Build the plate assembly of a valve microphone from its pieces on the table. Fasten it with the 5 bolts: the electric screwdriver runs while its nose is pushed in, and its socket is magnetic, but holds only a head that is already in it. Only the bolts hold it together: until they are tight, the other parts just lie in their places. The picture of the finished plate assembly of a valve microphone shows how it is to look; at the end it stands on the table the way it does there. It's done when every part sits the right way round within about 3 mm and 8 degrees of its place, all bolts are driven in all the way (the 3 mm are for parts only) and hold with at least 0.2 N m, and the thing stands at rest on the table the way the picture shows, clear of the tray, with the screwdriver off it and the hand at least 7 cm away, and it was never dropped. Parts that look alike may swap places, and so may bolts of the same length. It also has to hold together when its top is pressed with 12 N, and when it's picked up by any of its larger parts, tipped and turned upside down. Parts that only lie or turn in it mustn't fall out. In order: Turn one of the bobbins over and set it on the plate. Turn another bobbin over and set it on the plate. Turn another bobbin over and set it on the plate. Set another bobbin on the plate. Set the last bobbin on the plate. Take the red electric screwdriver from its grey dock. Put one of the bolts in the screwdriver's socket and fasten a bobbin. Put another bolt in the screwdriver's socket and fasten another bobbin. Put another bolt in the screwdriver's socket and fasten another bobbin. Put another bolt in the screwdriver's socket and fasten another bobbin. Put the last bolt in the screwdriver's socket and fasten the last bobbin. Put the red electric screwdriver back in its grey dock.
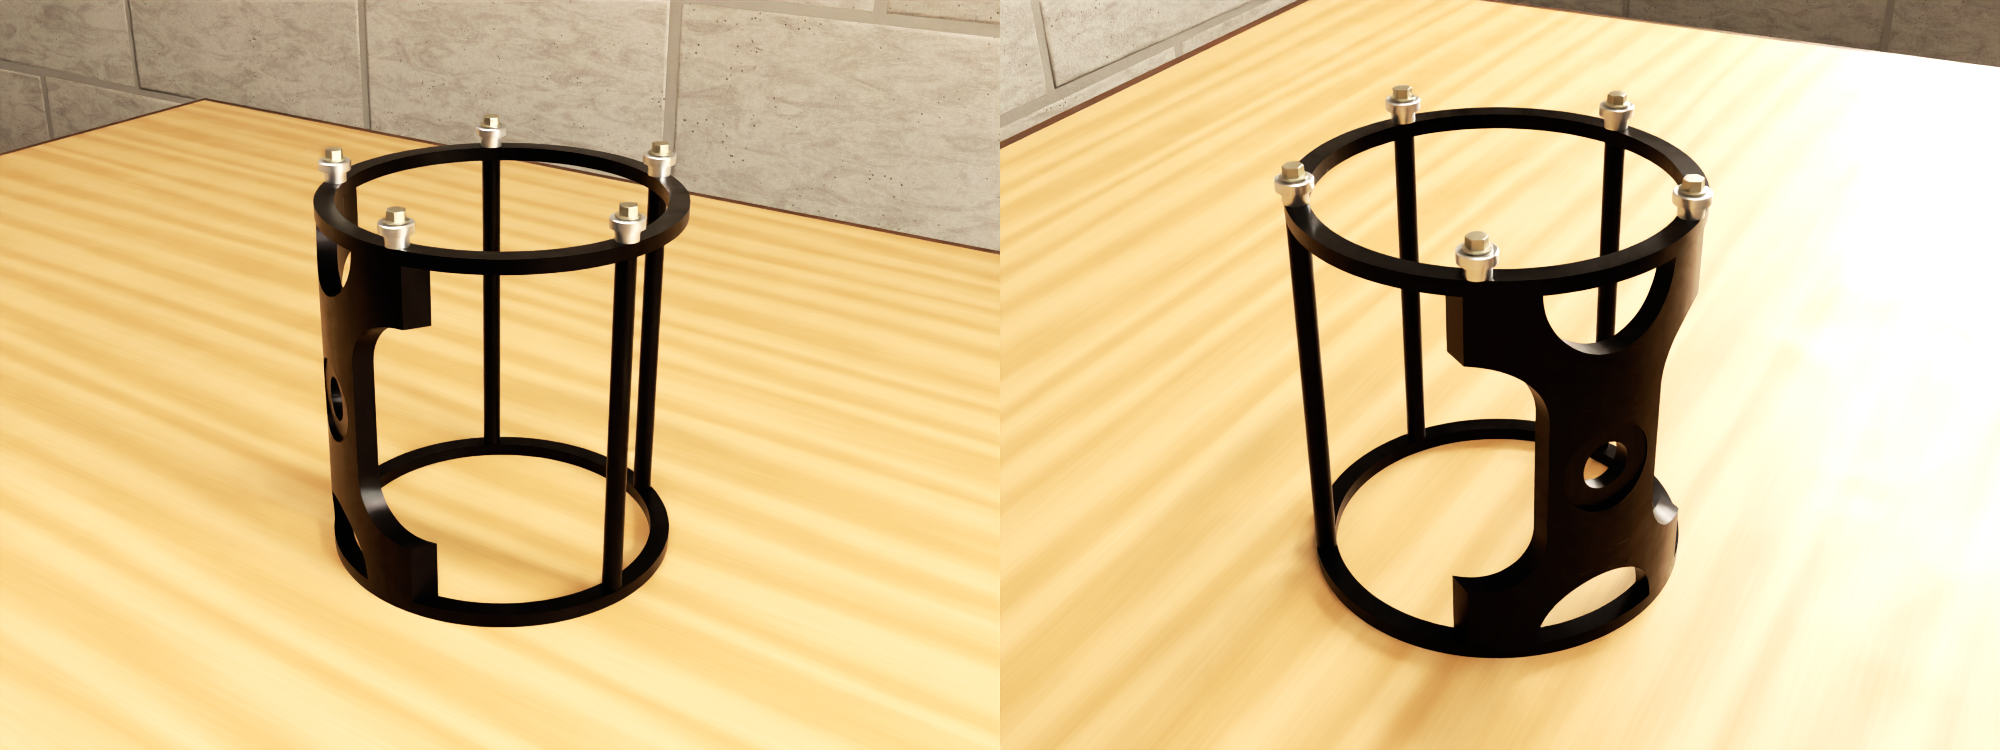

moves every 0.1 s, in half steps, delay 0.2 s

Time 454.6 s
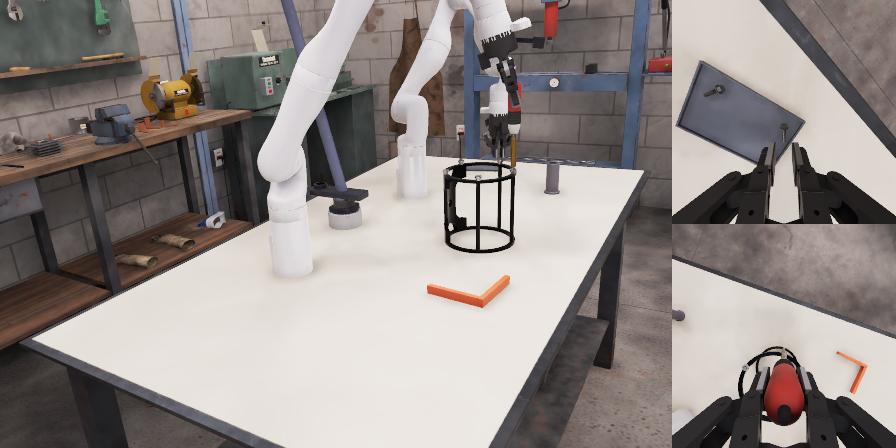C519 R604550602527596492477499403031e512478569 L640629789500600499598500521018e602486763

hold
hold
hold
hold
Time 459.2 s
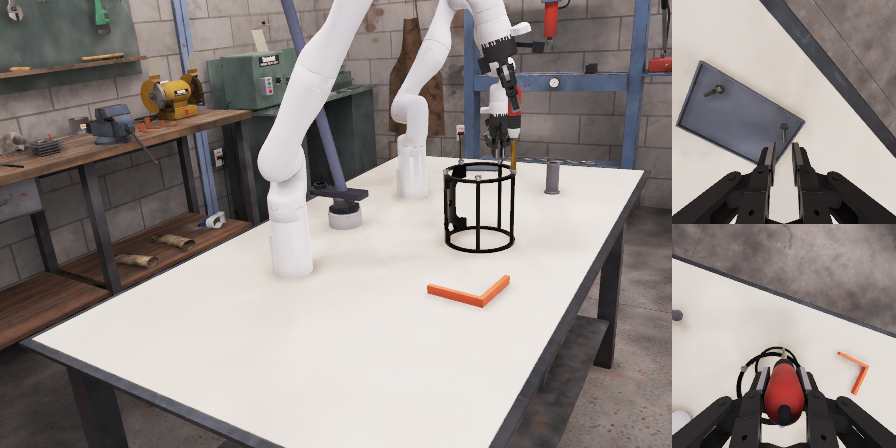C519 R604552602528596492478499403031e511477570 L640629789500600499598500521018e602486763

hold
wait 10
R502520499
hold
hold
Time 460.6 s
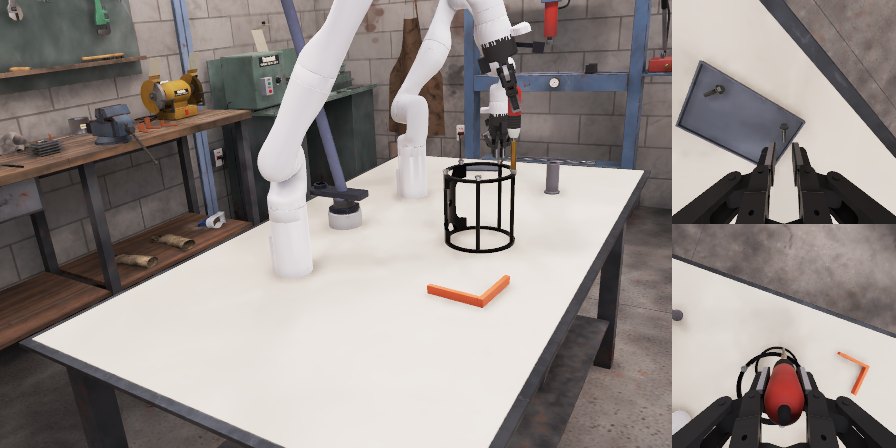C519 R604552602528596492477499403031e511477570 L640629789500600499598500521018e602486763

hold
hold
hold
hold
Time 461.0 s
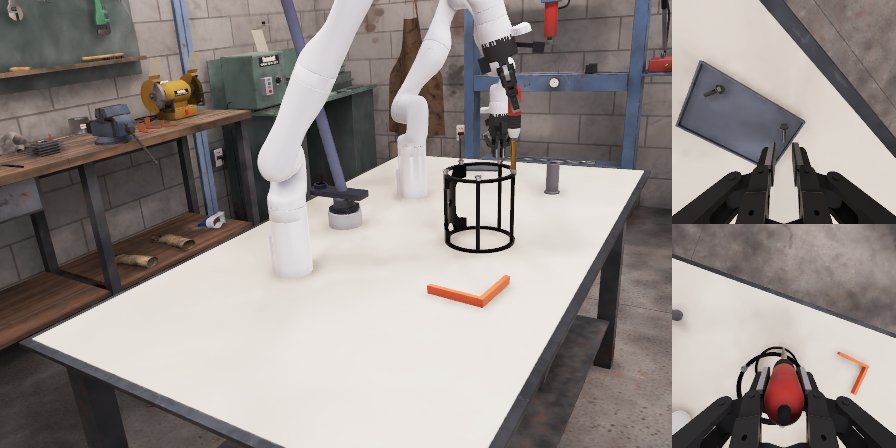C519 R604552602527596492477499403031e511477570 L640629789500600499598500521018e602486763

L500502500500500500491
L502510499
L502520499
L502526499
L500526500
L500522500
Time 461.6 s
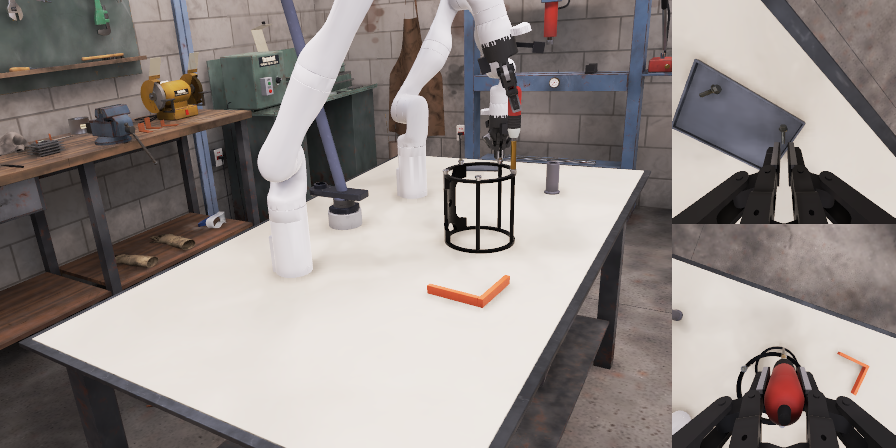C519 R604552602527596492477499403031e511477570 L641632789500600499598501521008e604488764

L497512499
L494506501
L490504503
L489502504
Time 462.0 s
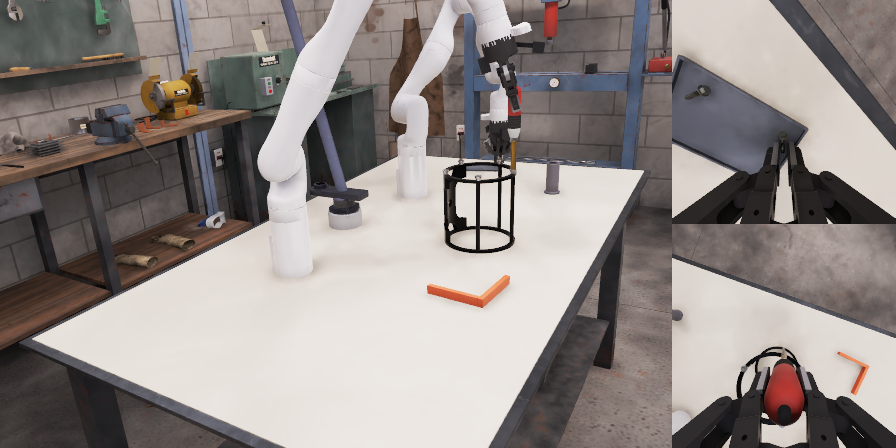C519 R604552602527596492477499403031e511477570 L641636789500600499598501521008e605490765

L490500503
L495502503
hold
L500504500
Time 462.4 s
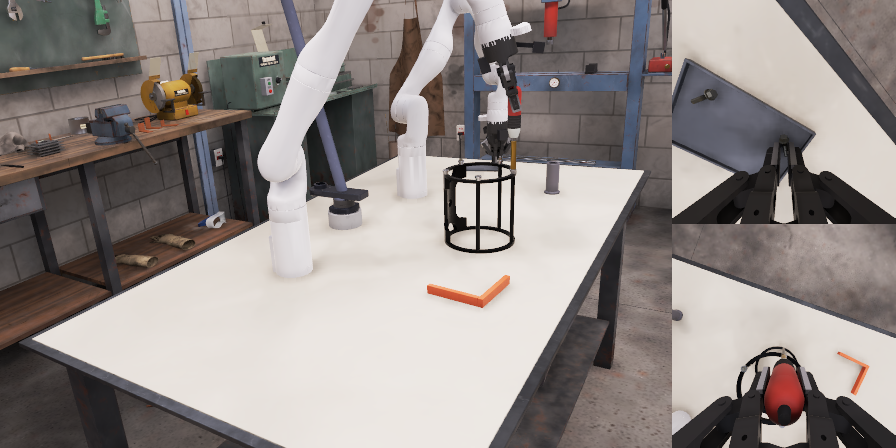C519 R604552602527596492477499403031e511477570 L638636790500600499598500521008e604490766

L500504500
hold
L500502500500500500492
hold
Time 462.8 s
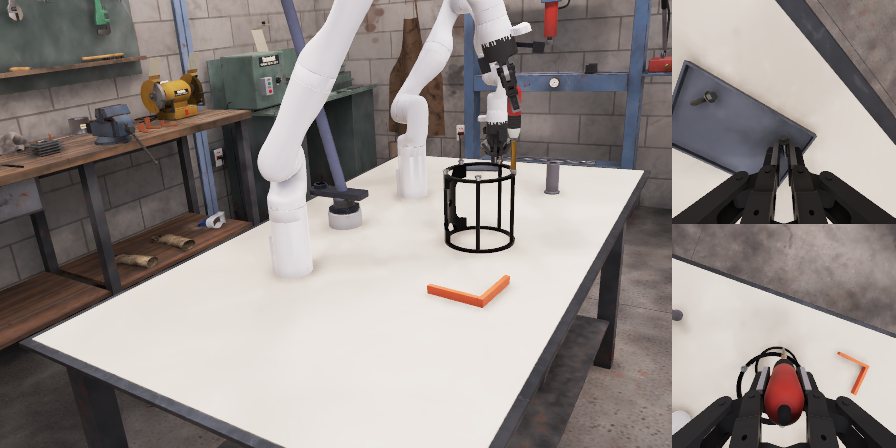C519 R604552602527596492477499403031e511477570 L638637790500600499598500521008e605490767

hold
hold
hold
hold
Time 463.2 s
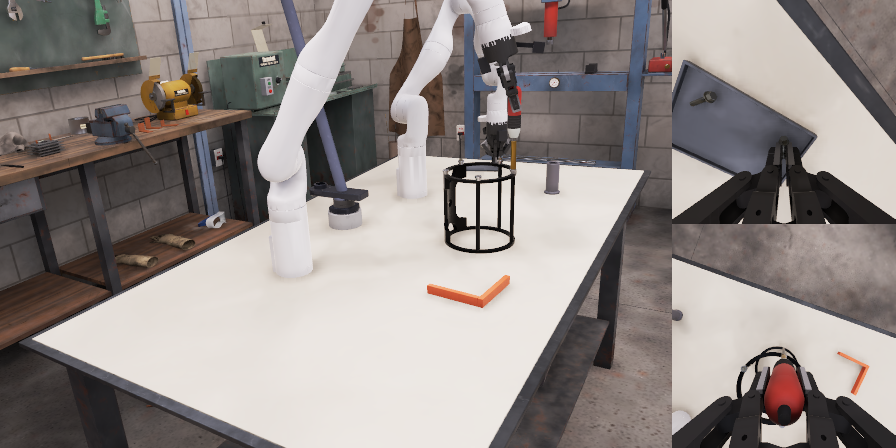C519 R604552602527596492477499403031e511477570 L638637790500600499598500521003e605490767

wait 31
L500496500
L500488500
L500476496500504500500
L496466486500512500500e476478486
L491462464501526502500
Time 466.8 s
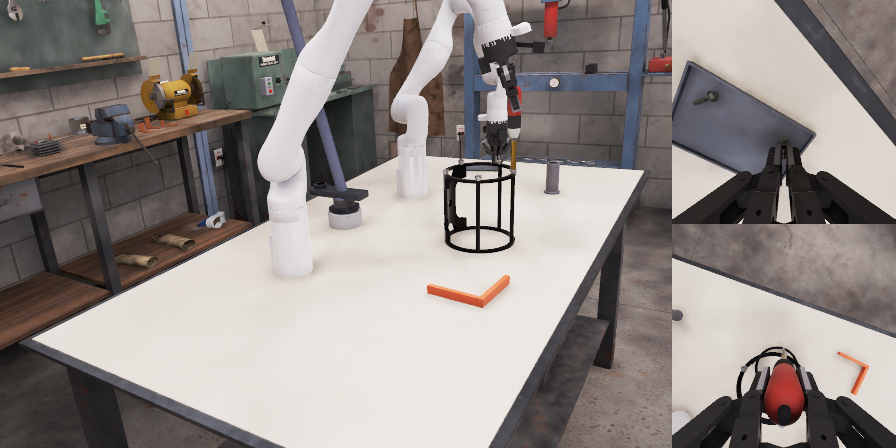C519 R604552602527596492477499403031e511477570 L638634790500600499598500520003e603489765

L484462440501542502500
L478466422500556500500
L473470417500562500500
L470474411498566501500
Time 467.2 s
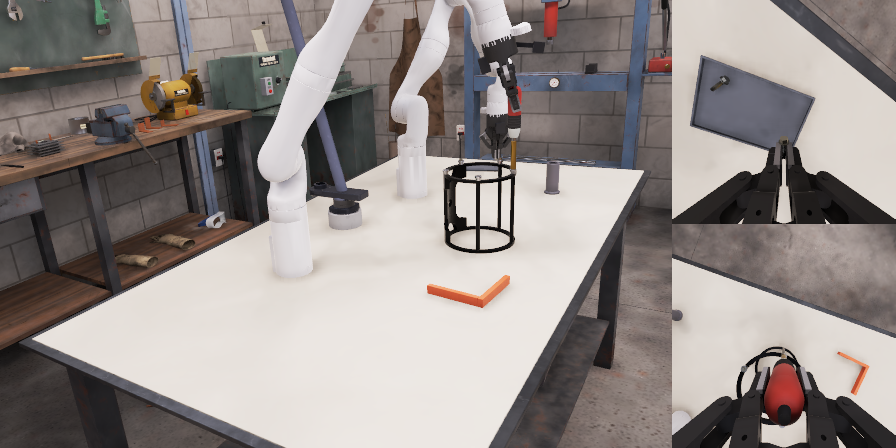C519 R604552602527596492477499403031e511477570 L635626779500600500600500490003e596481758

L470472409500568500500e454470469
L470472409500568500500
L471474410498566501500
L472474412496566500500
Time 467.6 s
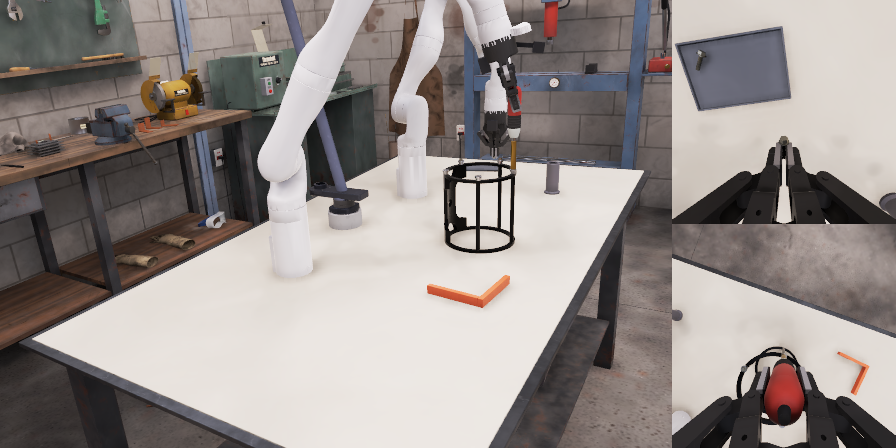C519 R604552602527596492477499403031e511477570 L629620759499600501582501443003e587475750

L470472411492568502500
L472474415488564503500e462490499
L474478423481556504500e472498523
L477482428478552506500
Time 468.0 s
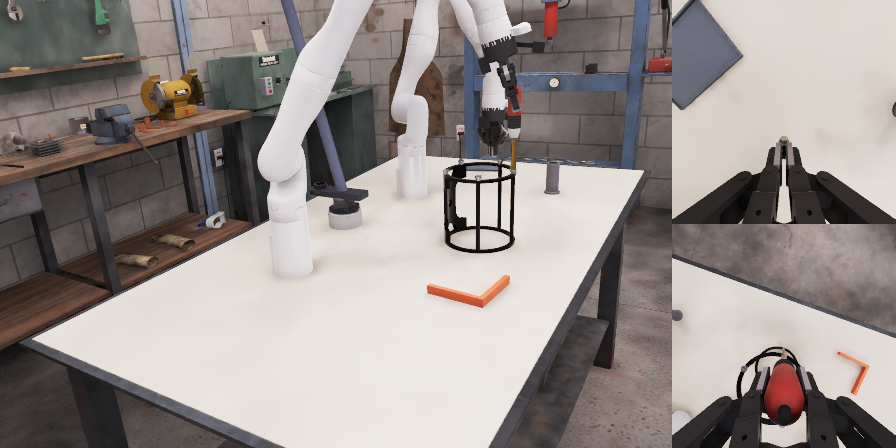C519 R604552602527596492477499403031e511477570 L623614741498600497545498411003e578471745

L481482430475548505500
L482482432472546504500e500512544
L483482434471546505500
L482482429467548503500
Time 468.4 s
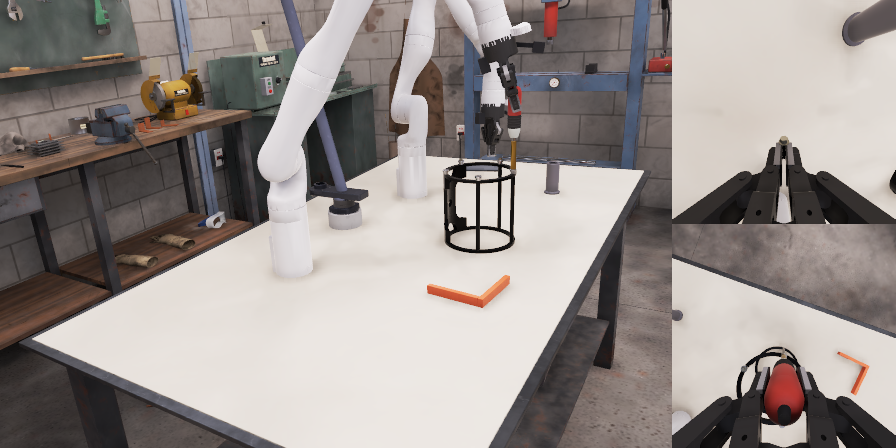C519 R604552602527596492477499403031e511477570 L618610725491598483509484402003e575471751

L482478425463548500500
L477476421460550498500e522538578
L473472414456554495500
L471470410451556491500
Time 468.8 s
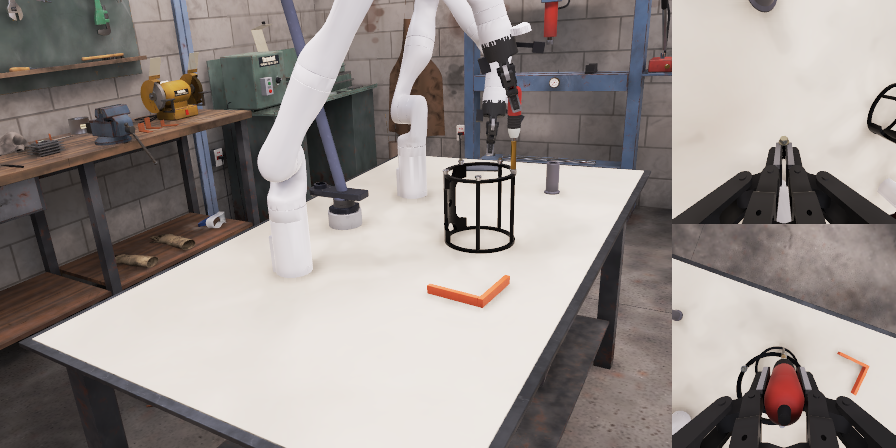C519 R604552602527596492477499403031e511477570 L614606709481592465473461412003e578477763

L472470408446556487500
L473472405443552485500e564596604
L475470404443550482500
L474468407441548478500
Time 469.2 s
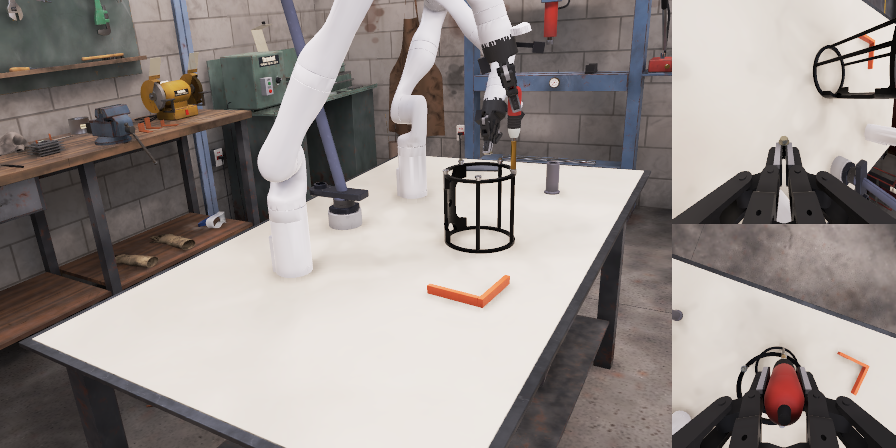C519 R604552602527596492477499403031e511477570 L608599690470577444438440450003e588491782

L474470407439544475500
L471470406437538472500
L473468405435534468500
L474468407436530465500
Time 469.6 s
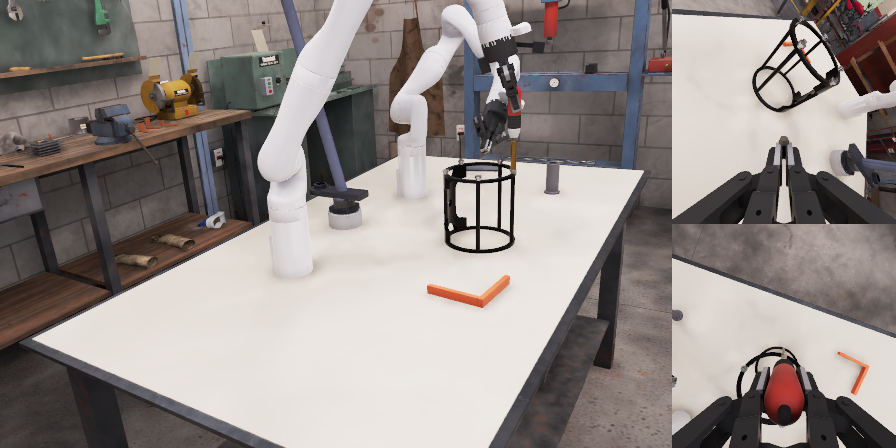C519 R604552602527596492477499403031e511477570 L601593669460556427418443501003e607517795

L472468408436526465500
L474470411439522466500
L475476417443516469500
L480488429454510476500
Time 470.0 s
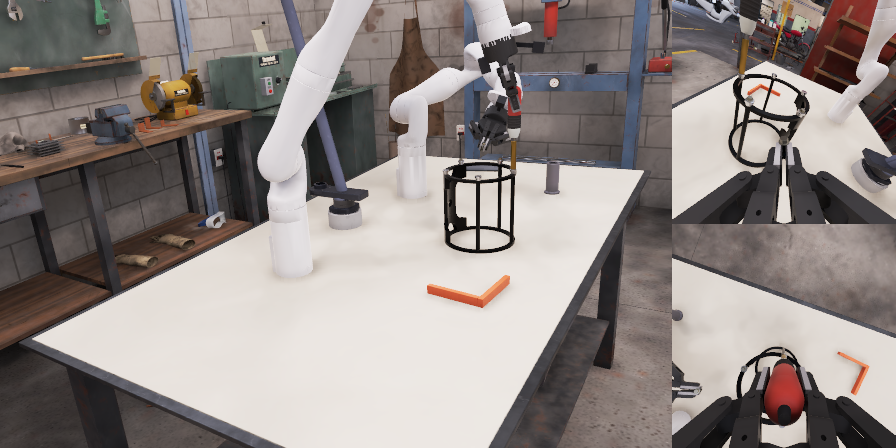C519 R604552602527596492477499403031e511477570 L595586650455530416411477539003e627550794

L485502442470506485500
L491514457483502491500
L494522466494500497500
L498522476
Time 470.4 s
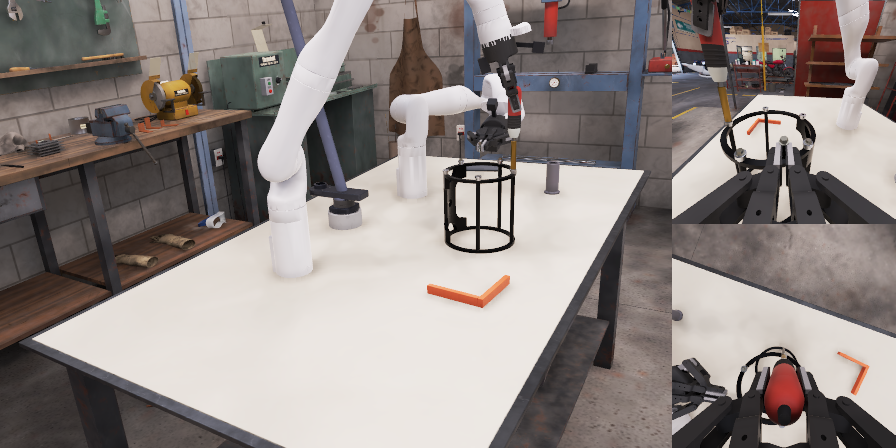C519 R604552602527596492477499403031e511477570 L591586637453515413412500548003e638572784

L497516483
L499508491
hold
hold
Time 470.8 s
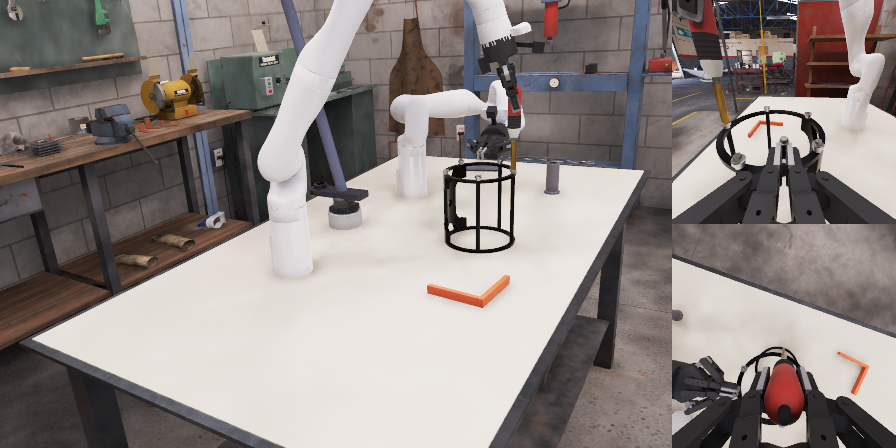C519 R604552602527596492477499403031e511477570 L591589633453515413412500548003e641574780

hold
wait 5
L500502500
L500506500
L500508500
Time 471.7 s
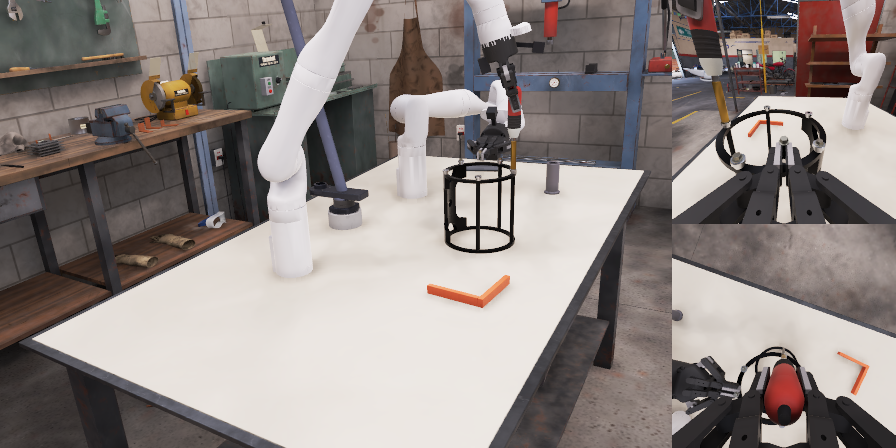C519 R604552602527596492477499403031e511477570 L591589633453515413412500548003e641574780

L500508500
L500508500
L500508500
L500508500
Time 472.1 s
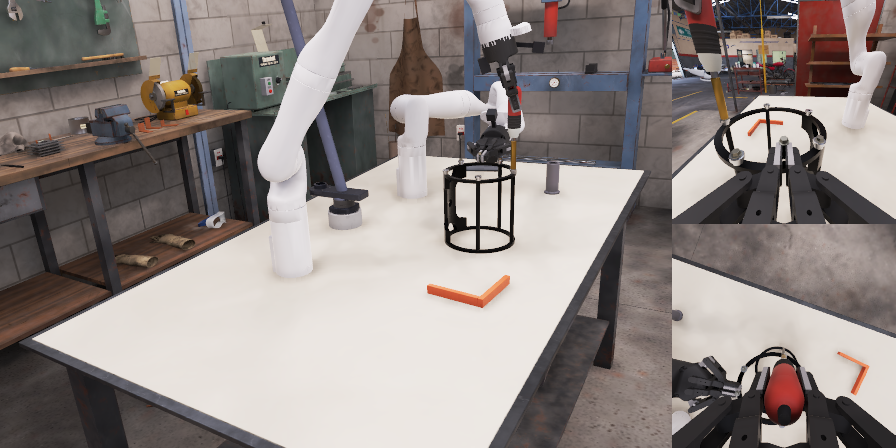C519 R604553602527596492477499403031e511477570 L591591633453515413412500548003e641576780

hold
hold
hold
hold
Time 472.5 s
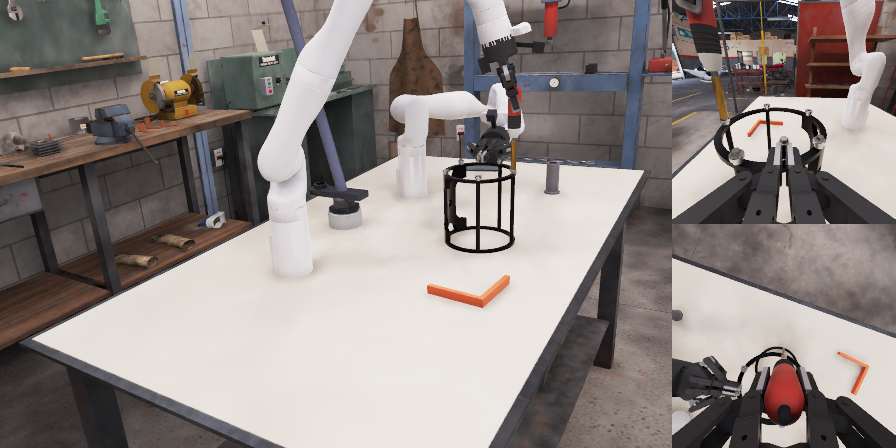C519 R604553602527596492477499403031e511477570 L591591633453514413412500548003e640577780

Le501502497
hold
hold
hold
hold
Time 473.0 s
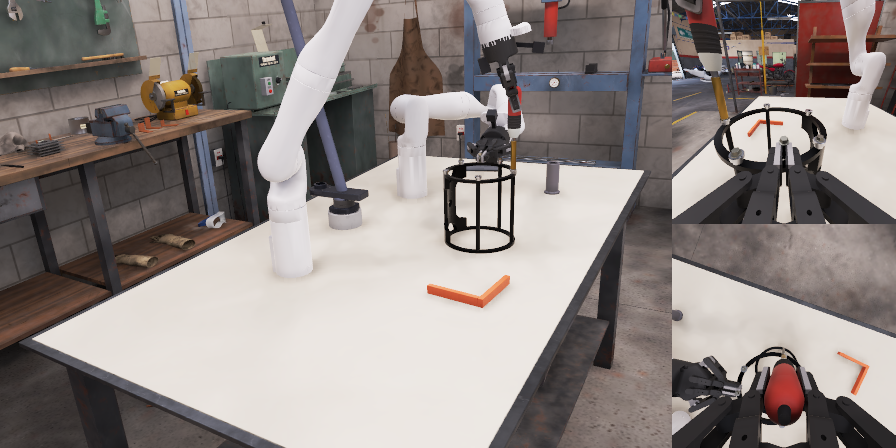C519 R604553602527596492477499403031e511477570 L591591633453514413412500548003e640578780

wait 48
R499518498
R500514500
R502506499
R502492499
R497478502500498500500
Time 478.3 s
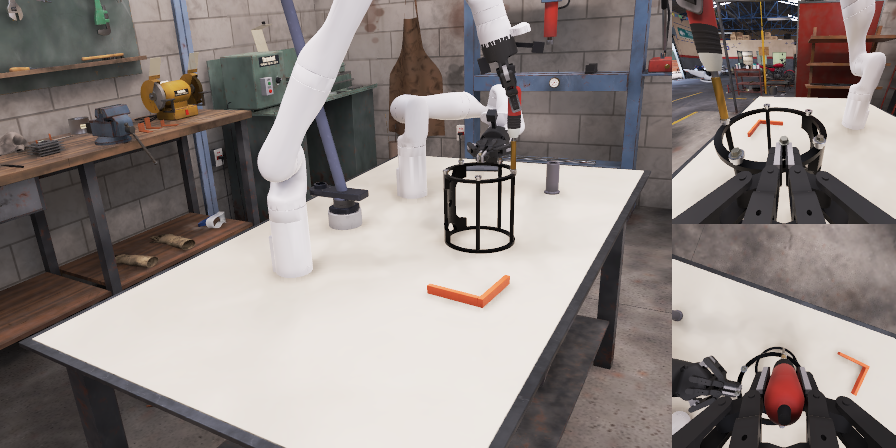C519 R604552602527596492477499403031e511477570 L591591633453514413412500548003e640578780

R492466514500496500500
R487456533500492500500
R480470553500488500500
R473484564500486500500
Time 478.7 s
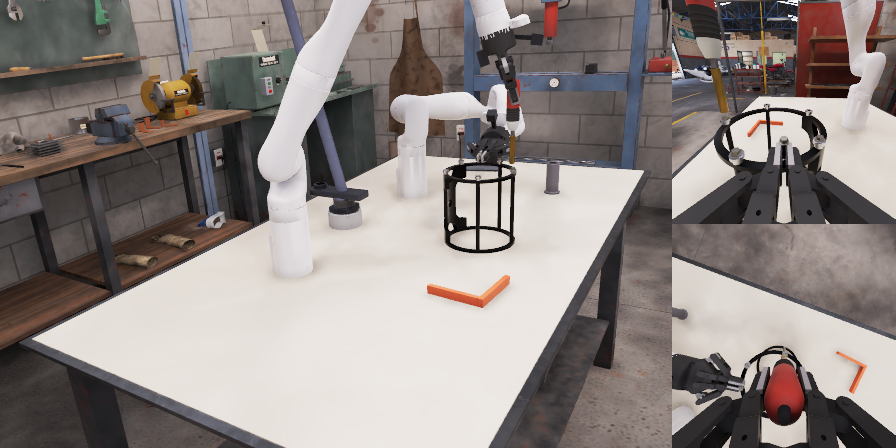C519 R602546605528596493480499402031e510477571 L591591633453514413412500548003e640578780

R469488574500484500500
R470490575500482500500
R470492573500482500500
R472496567500484500500
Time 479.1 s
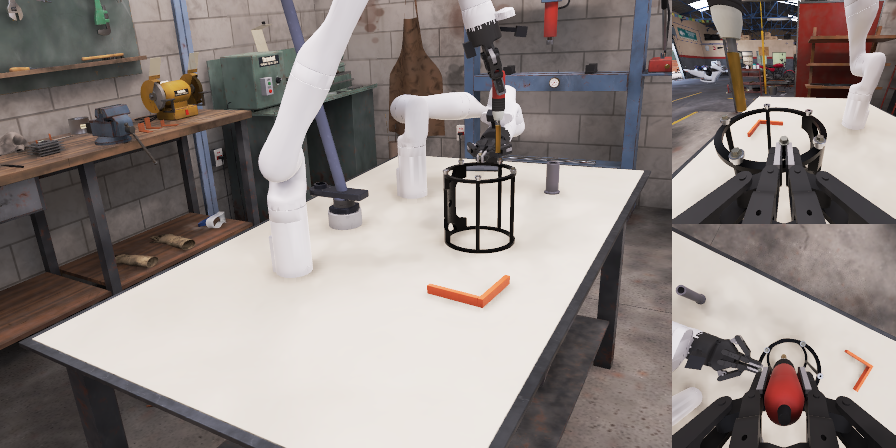C519 R596543620528596496492499400031e509476575 L591591633453514413412500548003e640578780

R477502552500488500500
R483508535501492502500
R492510518
R498508508
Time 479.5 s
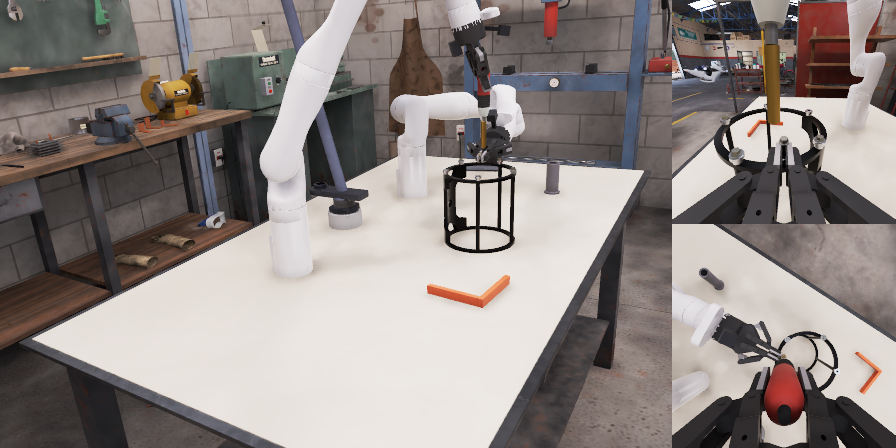C519 R591544631528596499501498400031e509475579 L591591633453514413412500548003e640578780

hold
R500500500
hold
hold
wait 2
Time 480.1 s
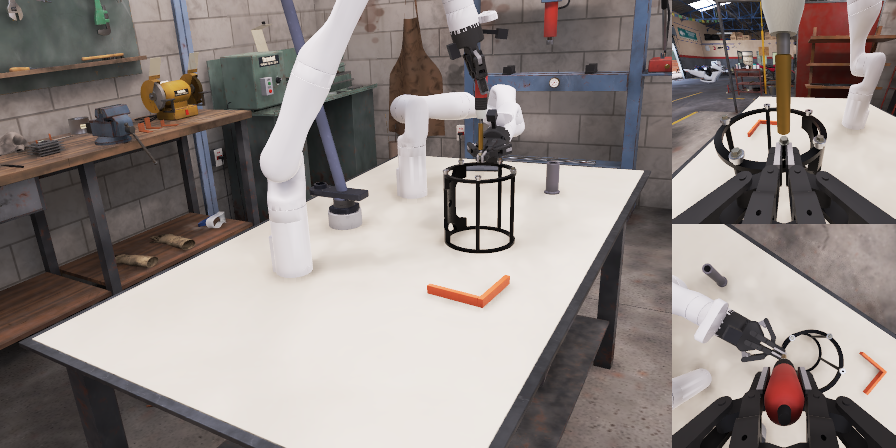C519 R591545632528596500502499400031e509475579 L591591633453514413412500548003e640578780

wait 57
R499504498
R497510499
R500512500
R500508500
R500508500
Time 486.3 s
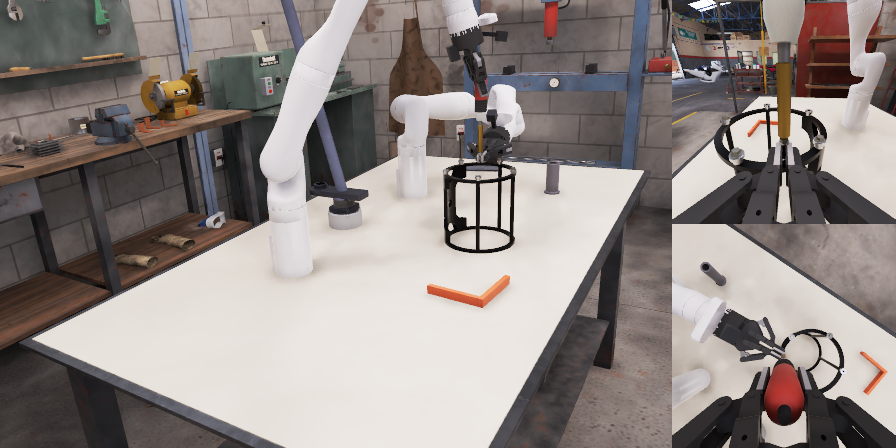C519 R590547632528596499502499400031e509475578 L591591633453514413412500548003e640578780

R497510499
R500514500
R500514500
hold
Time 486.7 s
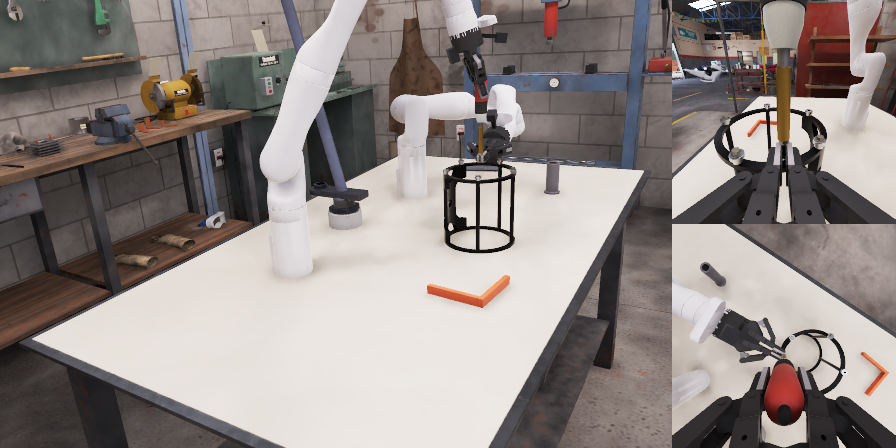C519 R590548632529596499502499400031e509475578 L591591633453514413412500548003e640578780

hold
R500506500500500500500
R500496500
hold
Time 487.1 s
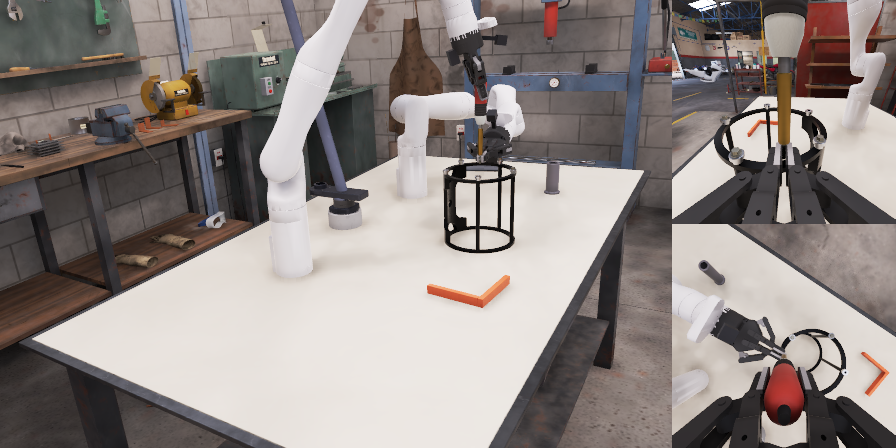C519 R590548632528596499502499400031e509475578 L591591633453514413412500548003e640578780

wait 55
L500506500502500499514
L500508500502500499509
hold
hold
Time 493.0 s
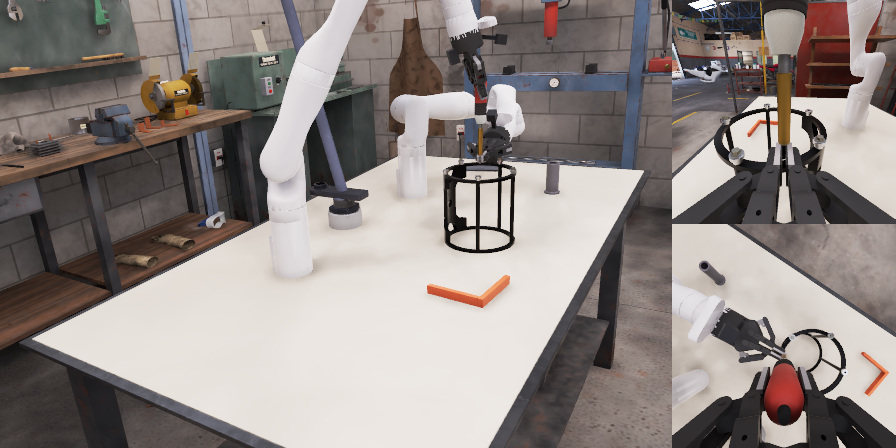C519 R590548632528596499502499400031e509475578 L591591633453514413412500548003e640578780

L492508502
R502494499
R502486499 L494506501
R500474500 L494502501
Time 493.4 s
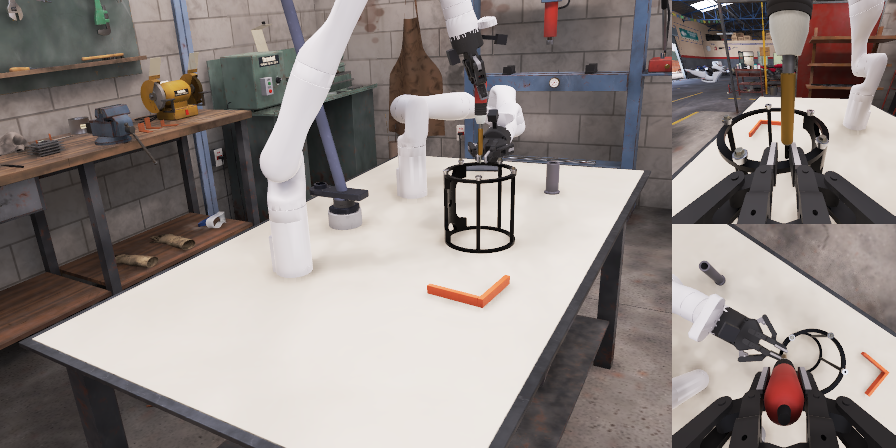C519 R590548632528596499502499400031e509475578 L591591633453514413412500547014e640579780

R498462501 L494498501
R498456501 L498494504
R495462499 L505488509501500497505
R485476490 L515486526503500501500
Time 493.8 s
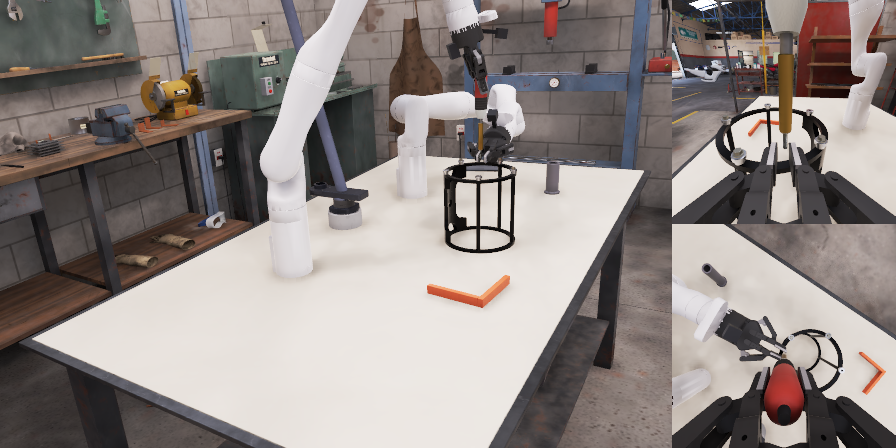C519 R590542632528596499502499400031e509475579 L591590633453514413412500548015e640577780

R475486480500502500500 L524488546505500504500
R462494466500504500500 L536492567513498506500
R450498457500506500500 L543496582524496514500
R441500453500506500500 L549500589533492520500
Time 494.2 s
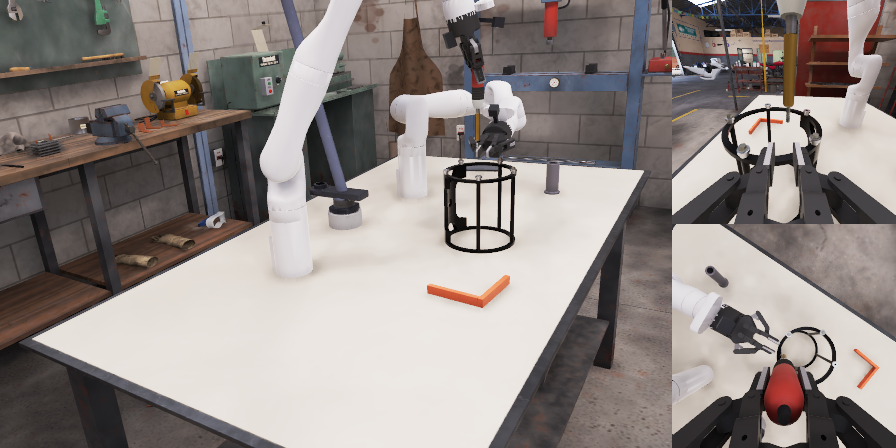C519 R586538629528596499501499400031e502473577 L595588640453516413412497547020e633572790

R438502453500506500500 L550508594540490525500
R440506452500506500500 L550512594544486528503
R443506454500506500500 L549514592544484528500
R453510463 L546516591544484528500
